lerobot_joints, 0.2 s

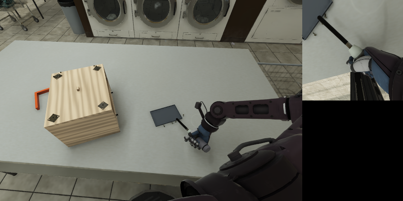R joints 9 86 -54 110 110 -48 97, 263 -262 70, -3 93 -36, -17 -36 -92, 0, tips 29 53 86, 16 30 59, 5 29 59, -8 26 55, -18 25 53. Torso joints 694. Base. Head -26 51. Camera 118 -37 649, 56 -27 -78, -44 -90 0
{"j1.pos": 8.8, "j2.pos": 86.0, "j3.pos": -54.1, "j4.pos": 110.5, "j5.pos": 110.2, "j6.pos": -47.9, "j7.pos": 96.5, "grip.pos": 0, "thumb_x.pos": 29.4, "thumb_y.pos": 53.3, "thumb_z.pos": 86.1, "index_x.pos": 16.3, "index_y.pos": 30.0, "index_z.pos": 58.8, "middle_x.pos": 4.7, "middle_y.pos": 28.7, "middle_z.pos": 58.6, "ring_x.pos": -7.6, "ring_y.pos": 25.6, "ring_z.pos": 55.1, "little_x.pos": -18.0, "little_y.pos": 24.6, "little_z.pos": 53.3, "t1.pos": 693.8, "forward.pos": 0.0, "left.pos": 0.0, "turn_left.pos": 0.0, "pan.pos": -25.8, "tilt.pos": 51.4}

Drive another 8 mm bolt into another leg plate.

{"j1.pos": 6.4, "j2.pos": 85.4, "j3.pos": -55.5, "j4.pos": 111.7, "j5.pos": 114.2, "j6.pos": -42.2, "j7.pos": 99.6, "grip.pos": 0, "thumb_x.pos": 28.4, "thumb_y.pos": 55.6, "thumb_z.pos": 85.2, "index_x.pos": 17.3, "index_y.pos": 39.0, "index_z.pos": 45.8, "middle_x.pos": 4.5, "middle_y.pos": 37.7, "middle_z.pos": 49.7, "ring_x.pos": -8.7, "ring_y.pos": 35.5, "ring_z.pos": 45.9, "little_x.pos": -18.2, "little_y.pos": 33.8, "little_z.pos": 39.6, "t1.pos": 693.8, "forward.pos": 0.1, "left.pos": 0.1, "turn_left.pos": 0.0, "pan.pos": -25.7, "tilt.pos": 51.4}
